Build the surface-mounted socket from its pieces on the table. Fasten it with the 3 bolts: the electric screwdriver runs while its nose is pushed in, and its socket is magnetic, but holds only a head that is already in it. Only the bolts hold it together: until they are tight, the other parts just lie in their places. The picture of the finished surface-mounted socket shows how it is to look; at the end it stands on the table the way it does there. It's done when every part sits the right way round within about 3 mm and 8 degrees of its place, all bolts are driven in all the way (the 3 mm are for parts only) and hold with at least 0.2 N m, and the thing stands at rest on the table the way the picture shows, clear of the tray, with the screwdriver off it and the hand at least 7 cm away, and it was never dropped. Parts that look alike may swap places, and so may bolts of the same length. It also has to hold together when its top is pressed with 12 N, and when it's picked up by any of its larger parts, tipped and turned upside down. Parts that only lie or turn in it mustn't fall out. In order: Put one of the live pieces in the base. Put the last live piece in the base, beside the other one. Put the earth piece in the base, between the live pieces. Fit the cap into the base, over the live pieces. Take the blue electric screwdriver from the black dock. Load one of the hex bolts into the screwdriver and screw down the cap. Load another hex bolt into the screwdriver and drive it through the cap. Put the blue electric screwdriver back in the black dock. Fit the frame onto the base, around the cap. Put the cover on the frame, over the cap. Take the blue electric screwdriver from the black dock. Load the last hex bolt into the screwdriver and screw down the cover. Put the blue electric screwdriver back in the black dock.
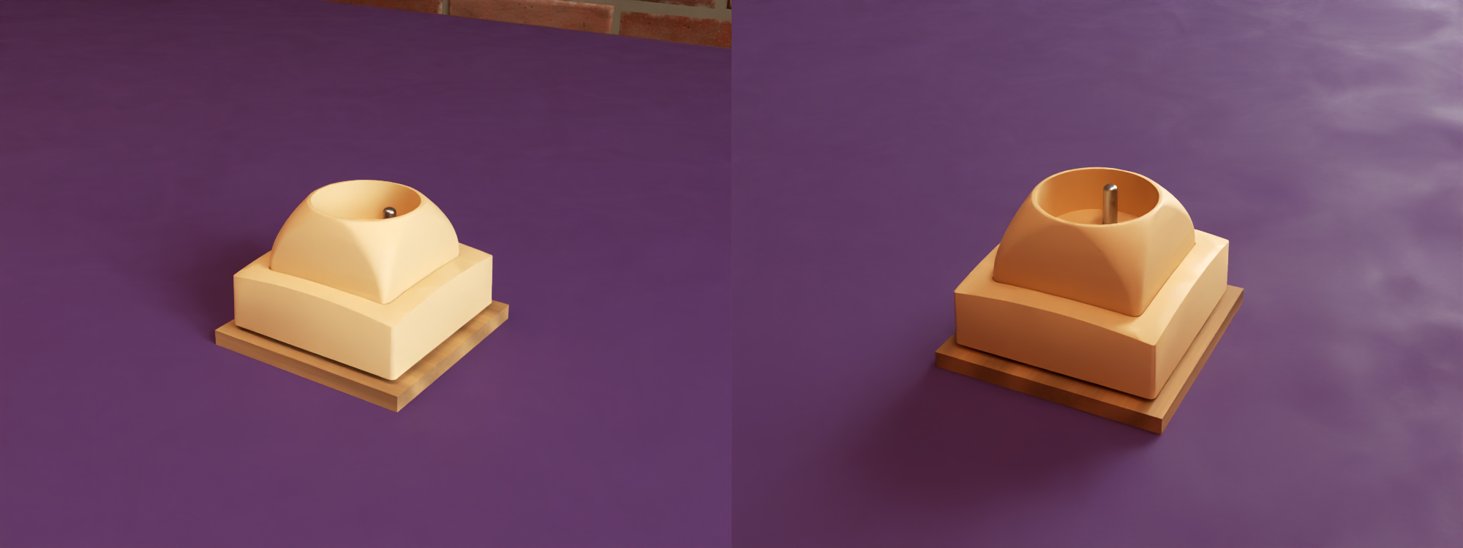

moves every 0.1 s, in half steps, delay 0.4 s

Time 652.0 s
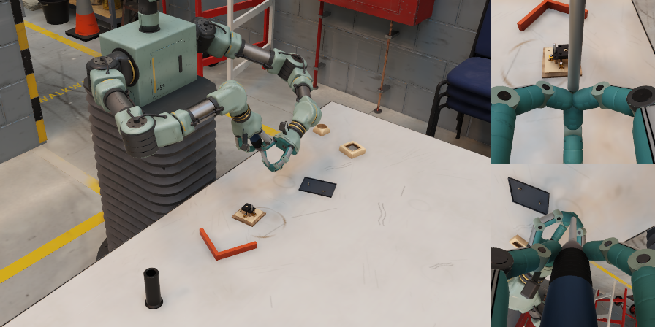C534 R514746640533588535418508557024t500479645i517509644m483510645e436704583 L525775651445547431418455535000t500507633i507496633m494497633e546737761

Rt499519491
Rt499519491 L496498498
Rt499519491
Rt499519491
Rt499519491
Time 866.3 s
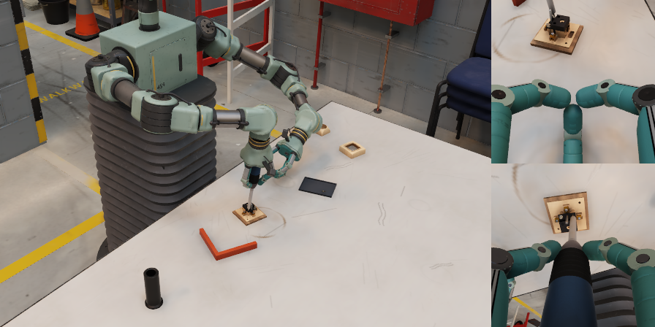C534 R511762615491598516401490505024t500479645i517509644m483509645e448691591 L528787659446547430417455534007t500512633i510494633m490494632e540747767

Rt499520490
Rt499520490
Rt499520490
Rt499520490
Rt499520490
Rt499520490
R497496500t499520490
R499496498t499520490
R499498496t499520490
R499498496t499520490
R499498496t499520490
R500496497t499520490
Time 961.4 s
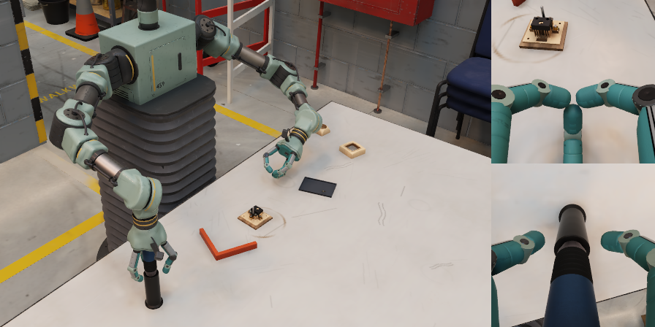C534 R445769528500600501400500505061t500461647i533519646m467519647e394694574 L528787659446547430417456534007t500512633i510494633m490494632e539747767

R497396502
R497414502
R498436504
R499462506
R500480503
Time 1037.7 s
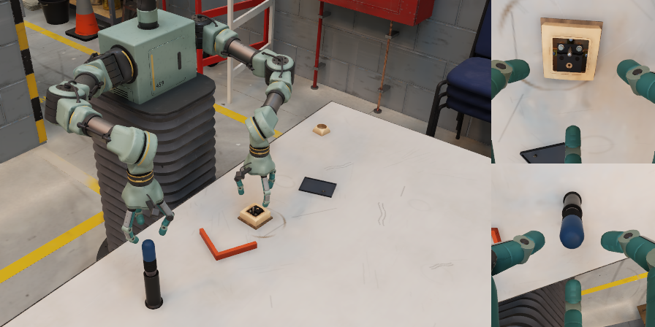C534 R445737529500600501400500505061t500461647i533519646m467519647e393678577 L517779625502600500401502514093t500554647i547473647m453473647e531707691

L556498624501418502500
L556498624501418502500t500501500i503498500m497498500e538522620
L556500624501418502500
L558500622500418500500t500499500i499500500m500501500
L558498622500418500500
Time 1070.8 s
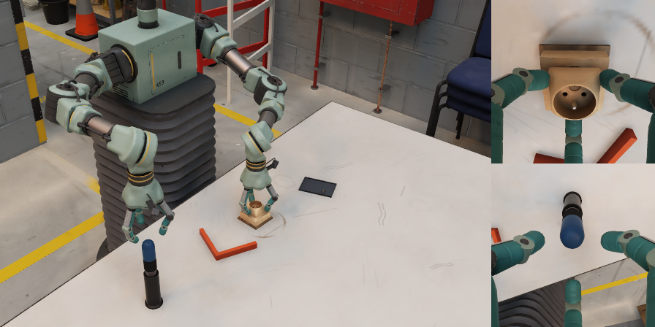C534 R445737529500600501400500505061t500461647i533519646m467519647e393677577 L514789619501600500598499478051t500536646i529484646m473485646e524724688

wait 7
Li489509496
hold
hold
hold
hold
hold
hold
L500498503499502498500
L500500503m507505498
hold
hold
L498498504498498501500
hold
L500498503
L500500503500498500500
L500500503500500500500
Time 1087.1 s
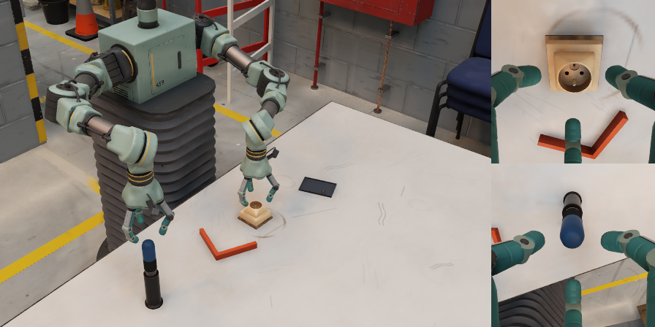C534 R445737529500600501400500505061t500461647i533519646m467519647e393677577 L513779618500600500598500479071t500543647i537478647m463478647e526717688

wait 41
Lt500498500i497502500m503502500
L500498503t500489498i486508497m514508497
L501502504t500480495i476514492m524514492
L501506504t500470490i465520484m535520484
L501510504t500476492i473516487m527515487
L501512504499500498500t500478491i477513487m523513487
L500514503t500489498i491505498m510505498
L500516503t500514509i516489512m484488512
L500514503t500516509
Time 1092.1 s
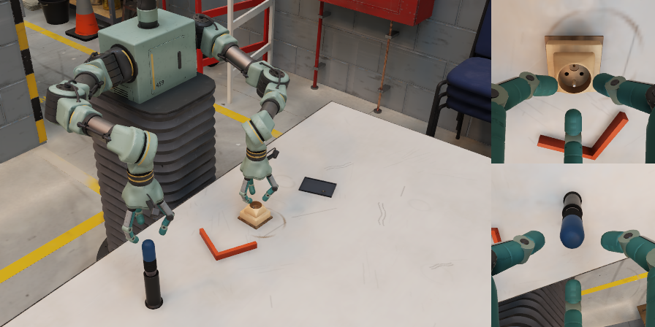C534 R445737529500600501400500505061t500461647i533519646m467519647e393677577 L513780619500600500598500479026t500525642i516491640m484491640e526718688

L498510504m484489508
L498506504
Lt500502500
hold
Li501499500
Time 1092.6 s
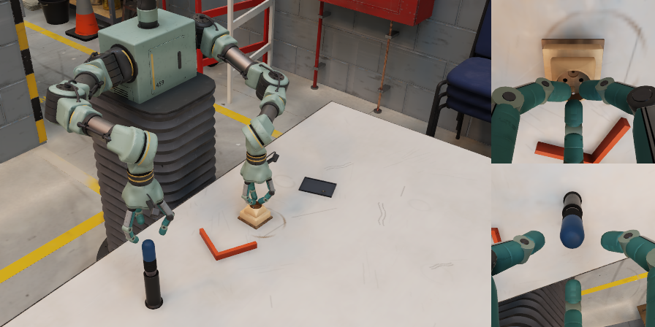C534 R445737529500600501400500505061t500461647i533519646m467519647e393677577 L514783619501600500598499479020t500520645i515492644m485492644e525720688

hold
hold
hold
hold
L500498503
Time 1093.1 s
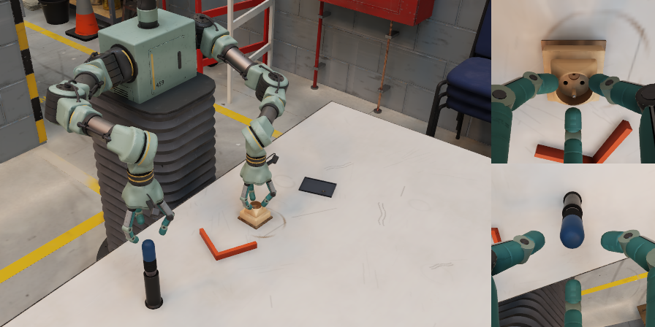C534 R445737529500600501400500505061t500461647i533519646m467519647e393677577 L514784619501600500598499479036t500526646i522487647m477487647e525721688

L500500503
L500502503
L500504503
L500504503
L500504503
L500496503
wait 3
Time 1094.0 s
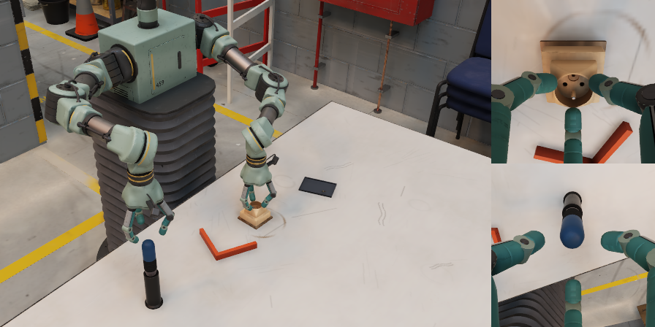C534 R445737529500600501400500505061t500461647i533519646m467519647e393677577 L514785619501600500598499479036t500526646i523487647m477487647e525721688

hold
hold
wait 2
L500498503497500500500
hold
L500498503497498500500
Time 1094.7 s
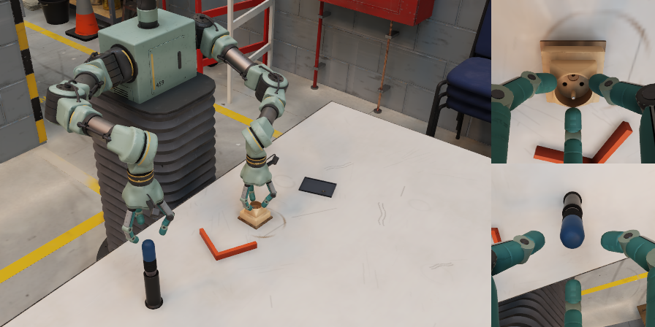C534 R445737529500600501400500505061t500461647i533519646m467519647e393677577 L514785619501600500598499479037t500526646i523487647m477487647e525721688

L499498506499494498500
hold
L498498507500496500500
L497498505500500500500
L495498504500504500500
L496498501500506500500
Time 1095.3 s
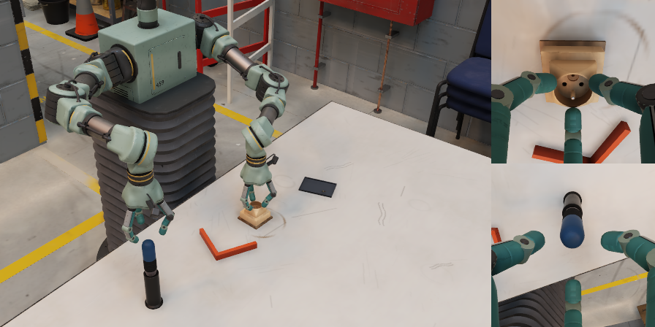C534 R445737529500600501400500505061t500461647i533519646m467519647e393677577 L514785619502600499598498481037t500526646i523487647m477487647e526721689

L497498500500508500500
L500498500500508500500
L503498500500508500500
L502498503
L504498505498500501500t500499500
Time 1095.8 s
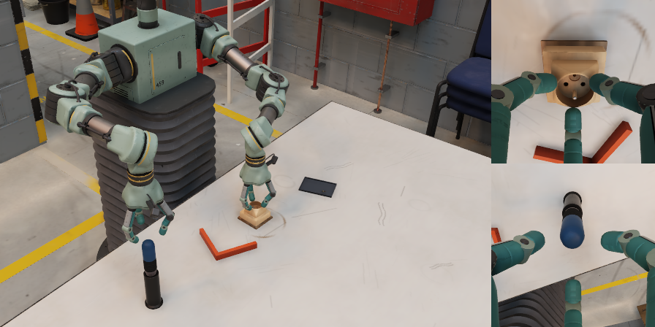C534 R445737529500600501400500505061t500461647i533519646m467519647e393677577 L513785619502600499598498480037t500527647i523487647m477487647e526722689

L501498507498496501500
L498498507500494500500i499502499
L497498505500492500500
L495500504500492500500
L496500501500492500500i499500500
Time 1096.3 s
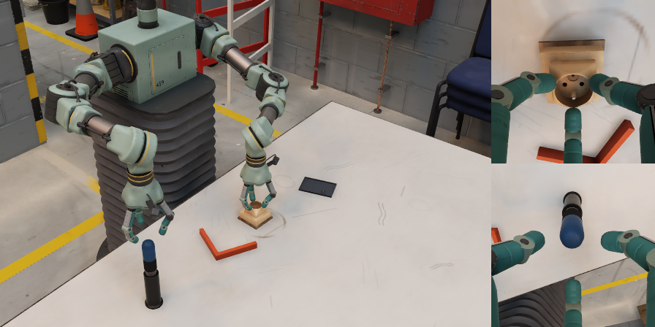C534 R445737529500600501400500505061t500461647i533519646m467519647e393677577 L514785619501600499597498476037t500526646i523486647m477487647e526721689

L497498500500496500500i500499500
L498498501500502500500
L500498503500506500500
L501500504500506500500
L501498504
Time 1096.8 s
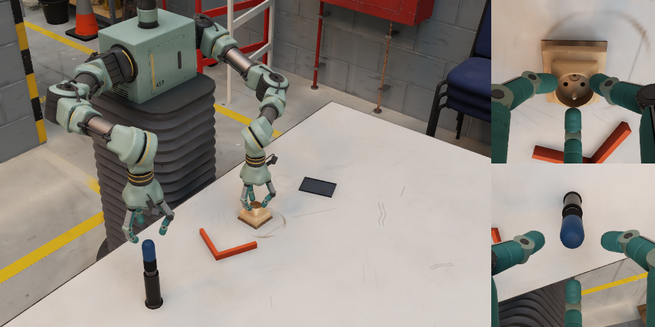C534 R445737529500600501400500505061t500461647i533519646m467519647e393677577 L513785619502600499598498482037t500526647i523488646m477487647e526722689

L501492504t500499500i500500501
L500484503t500504500i504498501m496498500
L500476503t500510500i508496500m492495500
L500470503t500505500i503499500m497498500
L498468504t500509500i508496500m492495500
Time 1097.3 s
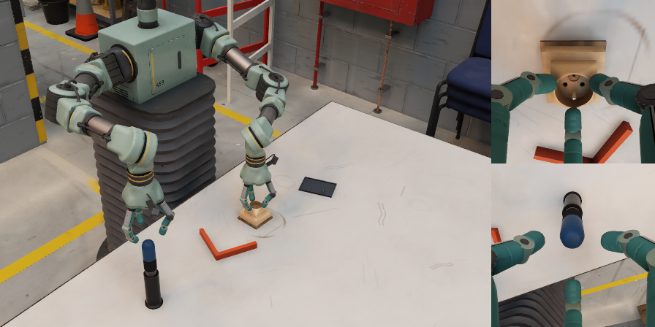C534 R445737529500600501400500505061t500461647i533519646m467519647e393677577 L513785619502600499598498479037t500526647i523486646m477487647e525721689

L498472504t500511500i510494500m490494500
L498480504
hold
hold
hold
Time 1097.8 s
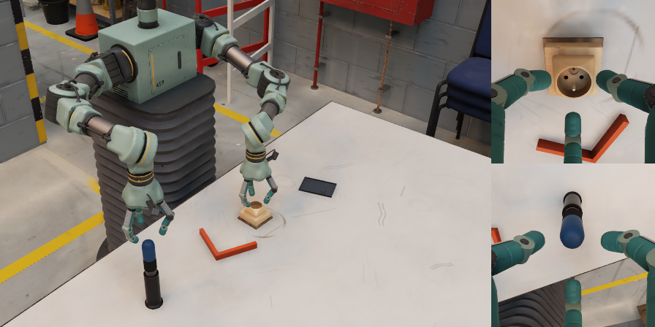C534 R445737529500600501400500505061t500461647i533519646m467519647e393677577 L513781619502600499598498479053t500535647i529483647m470483647e526719689

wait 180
Lt500497500i498501500m502501500
L500498503t500495499i493504499m506504499
L500500503t500486497i482510495m517510495
L501504502t500477493i472516489m528516489
L501508502t500471490i467519483m533519484
L501512502501500502500t500477492i475515487m526515487
L501514502t500482494i482511491m518511491
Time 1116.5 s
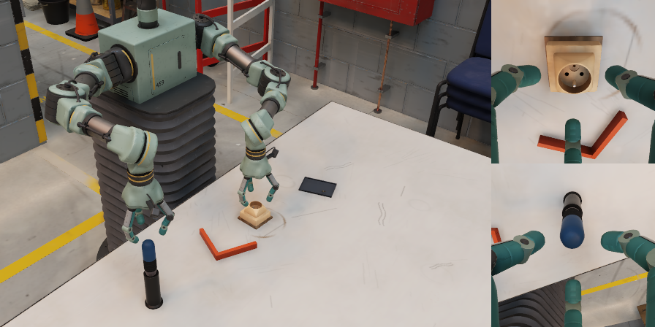C534 R445737529500600501400500505061t500461647i533519646m467519647e393677577 L513779619502600499598498479068t500542647i536479647m464479646e527717689

L500514503t500493500i493503500m508503500
L500514503t500516509i517488512m483488512
L500512503t500515507
L500508503
hold
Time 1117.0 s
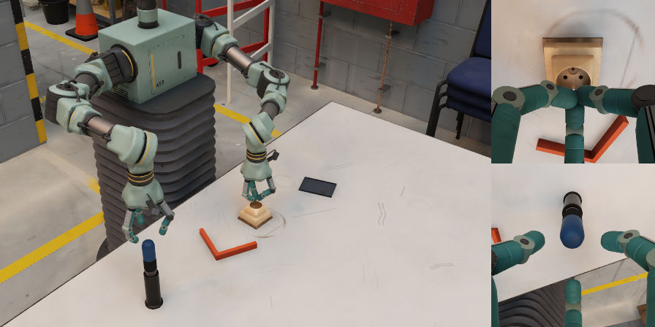C534 R445737529500600501400500505061t500461647i533519646m467519647e393677577 L514781619501600500598499479000t500510638i505499635m494499635e526719689

hold
hold
hold
Lt500501500
hold
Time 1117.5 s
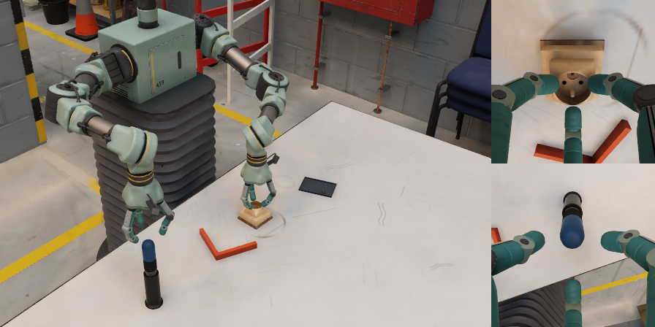C534 R445737529500600501400500505061t500461647i533519646m467519647e393677577 L514784618501600500598499479034t500525646i521488646m478488647e525720688

hold
L500498503
L500500503
L500502503
L498504504
L501504504
L501504504
L500496503
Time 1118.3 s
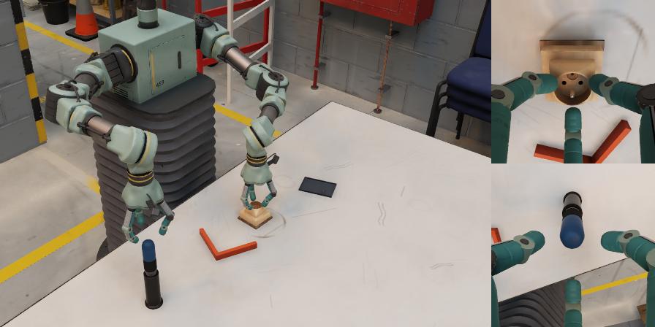C534 R445737529500600501400500505061t500461647i533519646m467519647e393677577 L514784618501600500598499479036t500526646i522487646m478487647e525720688

hold
hold
hold
hold
hold
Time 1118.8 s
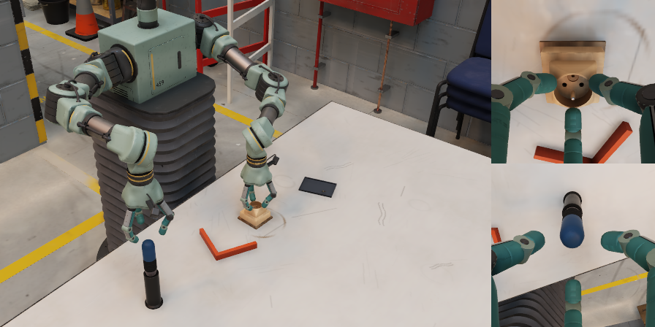C534 R445737529500600500400500505061t500461647i533519646m467519647e393677577 L514785619501600500598499479037t500526646i523487647m477487647e525721689

hold
hold
hold
hold
L498498504500496500500
hold
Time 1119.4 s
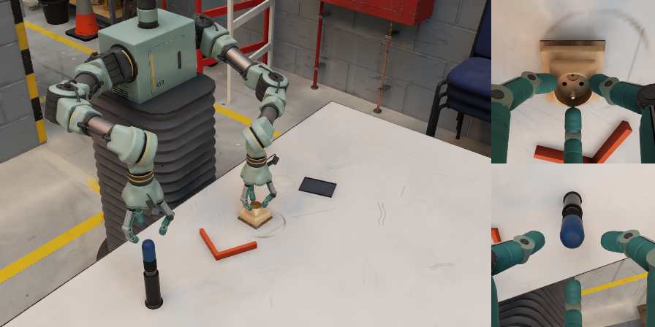C534 R445737529500600501400500505061t500461647i533519646m467519647e393677577 L514785618501600500598499479037t500526646i523487647m477487647e525721688

L498498504500494500500
hold
L497498502500500500500
L497498502498506501500
L497498502498508501500
hold
L497498502
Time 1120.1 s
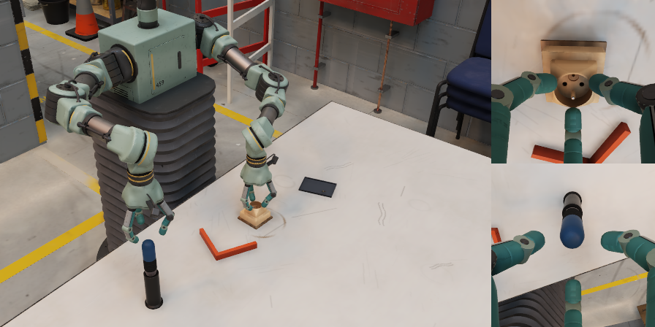C534 R445737529500600501400500505061t500461647i533519646m467519647e393677577 L514785619501600500598499482037t500526646i523487647m477487647e525721688

L497498502500498500500
Lt500499500
L498496504
L498488504
L498480504t500506500i506497500m494497500
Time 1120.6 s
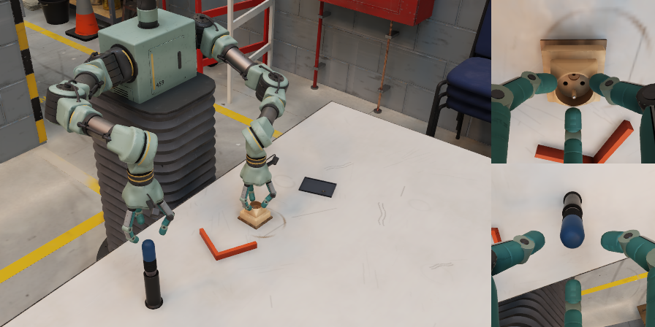C534 R445737529500600501400500505061t500461647i533519646m467519647e393677577 L513785618500600499598500478037t500527646i523487647m477487647e525721689

L500474503t500510500i508495500m492495500
L500472503t500506500i505497500m495497500
L500472503t500510500i509495500m491495500
L498474504t500510500i509495500m491495500
Lt500509500
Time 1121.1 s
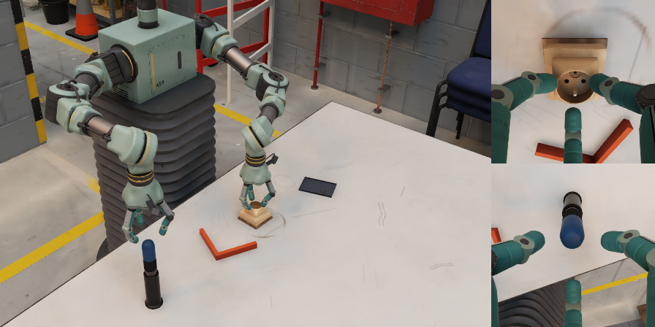C534 R445737529500600501400500505061t500461647i533519646m467519647e393677577 L513784618500600500598500479038t500527647i523487647m477487647e526720688

Li505497500
L500496503
hold
hold
hold
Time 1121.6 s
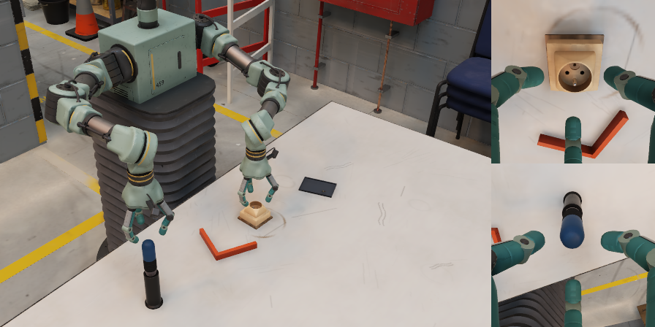C534 R445737529500600501400500505061t500461647i533519646m467519647e393677577 L513779619500600499598499479068t500543647i536480647m464479647e527717688

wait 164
Lt500502500i502499500m498499500
L498500507t500503500i503498500m497498500
L495504509t500502500i502499500
L494514515t500509500i508496500m492495500
L491522517t500502500i502499500m498499500
L490528520t500509500i508495500m492495500
L491532517t500507500i507496500m493496500
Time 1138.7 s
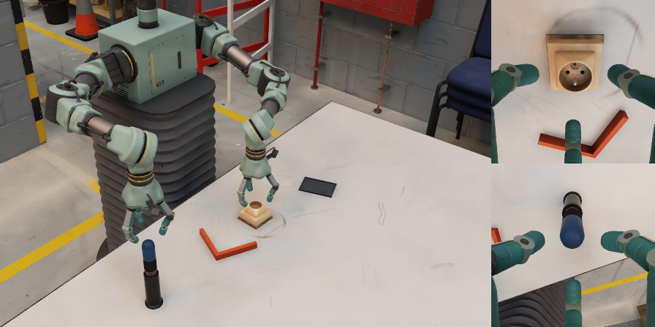C534 R445737529500600501400500505061t500461647i533519646m467519647e393677577 L513779619500600499598500479075t500546647i539477647m461477647e527717688

L493532513
L496528508
L497520505
L498514504
L500506503
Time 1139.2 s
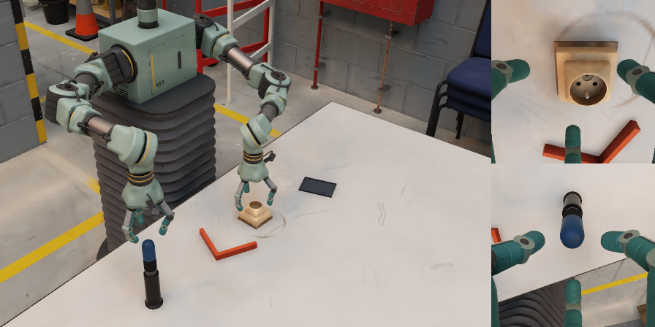C534 R445737529500600501400500505061t500461647i533519646m467519647e393677577 L511785622500600500598500479095t500556647i548473647m452472647e527721691

hold
L500498503
hold
hold
hold
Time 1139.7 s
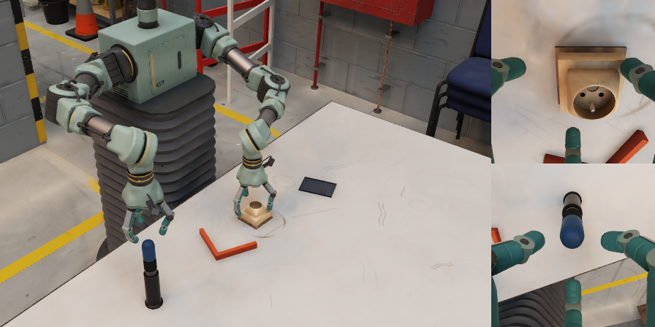C534 R445737529500600501400500505061t500461647i533519646m467519647e393677577 L511789622500600500598500479099t500557647i550471647m450471647e527724691

hold
L497498502
hold
L494498502
L494496502
L494496502
L495496504
L495498504
L495498504
L495498504
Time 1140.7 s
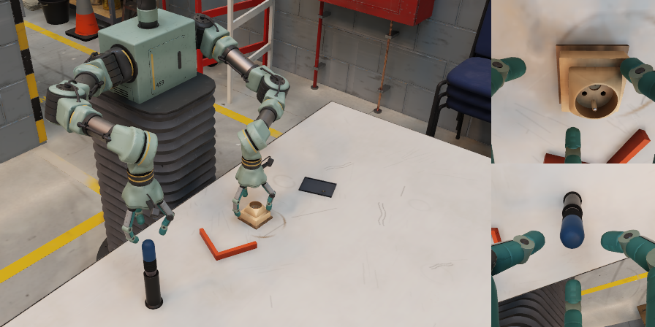C534 R445737529500600501400500505061t500461647i533519646m467519647e393677577 L510789622500600500598500479099t500557647i550471647m450471647e526724691

L494496502
hold
hold
L502494503t500498500
L507490502
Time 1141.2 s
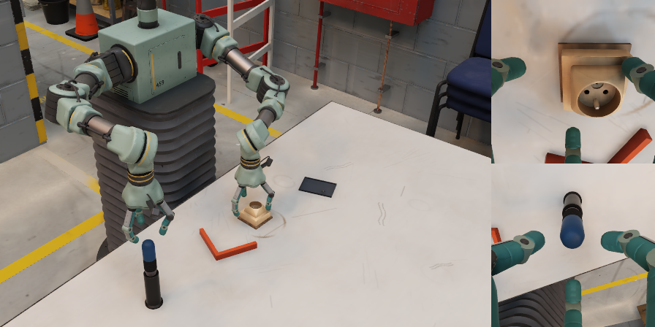C534 R445737529500600501400500505061t500461647i533519646m467519647e393677577 L509789622500600499598500479100t500559647i550471647m450471647e526724691

L511482504
L511472504
L508462504t500501500
L502456503
L506460498
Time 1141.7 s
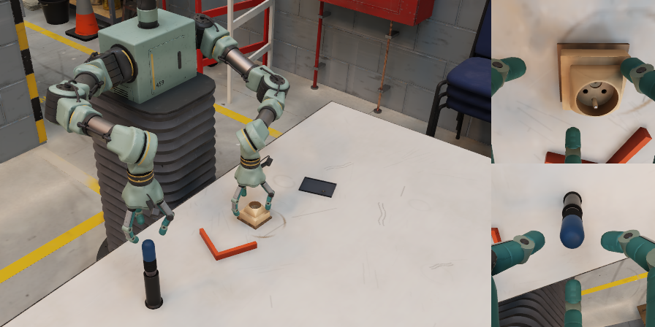C534 R445737529500600501400500505061t500461647i533519646m467519647e393677577 L509789622500600500598500479099t500557647i550471647m450471647e526724691

L511468489
L515478483
L515484483
L513488490
hold
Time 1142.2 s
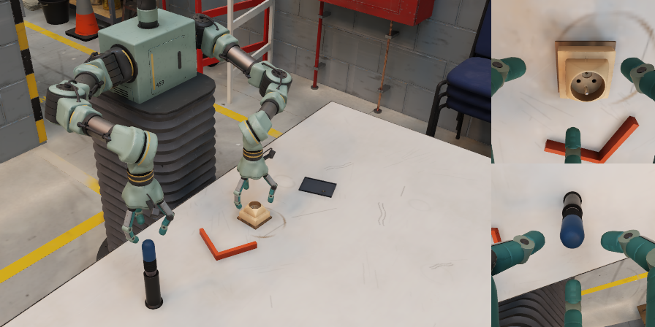C534 R445737529500600501400500505061t500461647i533519646m467519647e393677577 L511781622500600499598500479100t500558647i550471647m450471647e528719691

hold
hold
hold
hold
hold
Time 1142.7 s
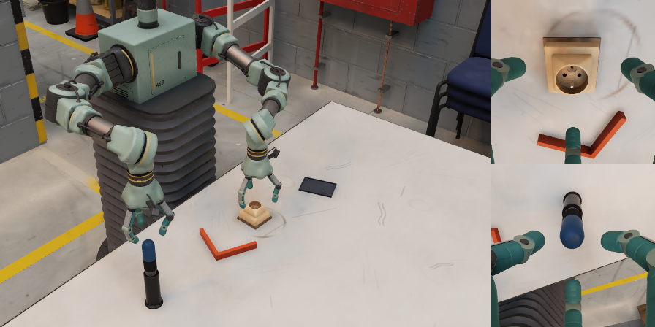C534 R445737529500600501400500505061t500461647i533519646m467519647e393677577 L514779619500600500598500479100t500558647i550471647m450471647e527716689

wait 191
L492498503
L485500504
L471502508
L459502509
L447502511
L440504511
L440506511
L446508512
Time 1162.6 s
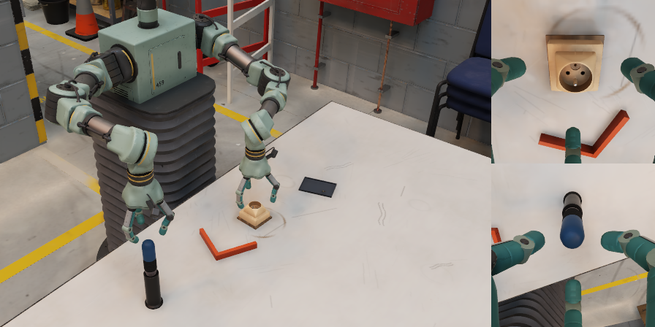C534 R445737529500600501400500505061t500461647i533519646m467519647e393677577 L512779619500600499598500479100t500558647i550471647m450471647e527717688

L459510509
L471514508e485522494
L482512506500500500500
L491510505
hold
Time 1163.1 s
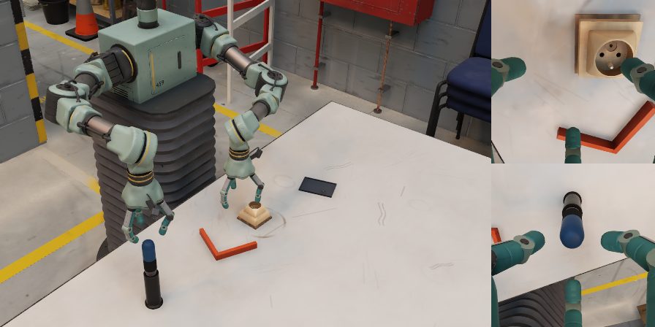C534 R445737529500600501400500505061t500461647i533519646m467519647e393677577 L500781621500600499598499479100t500558647i550471647m450471647e525719687

hold
hold
L501498504
hold
hold
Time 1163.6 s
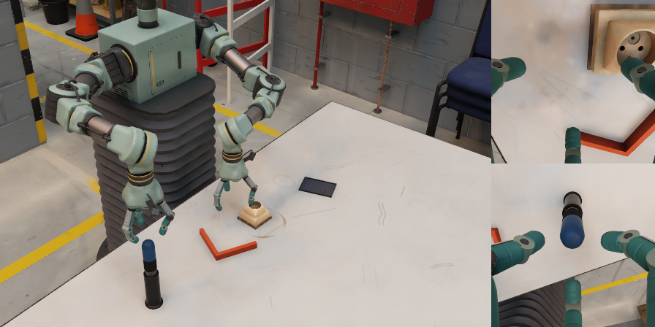C534 R445737529500600501400500505061t500461647i533519646m467519647e393677577 L496784621501600500598499479100t500558647i550471647m450471647e523722687

hold
L497500502
L497502502
L497502502
L498502504
L497502502
L497502502
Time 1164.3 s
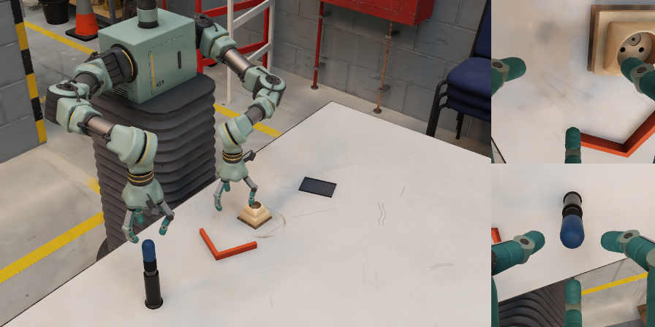C534 R445737529500600501400500505061t500461647i533519646m467519647e393677577 L496784621501600500598499479100t500558647i550471647m450471647e523722687

L497502502
hold
L497502502
hold
L498504501
